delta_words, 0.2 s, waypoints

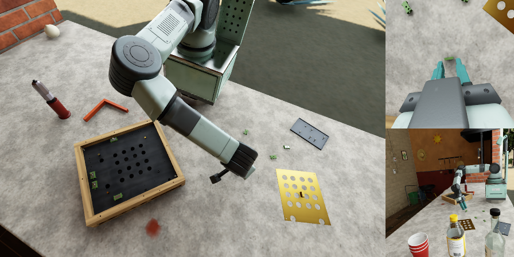R 211 607 234, 31 91 26, 66 -1 -75, 31. Camera 644, 5 84 54, 100 -6 0

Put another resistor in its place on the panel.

R down 4 away 1
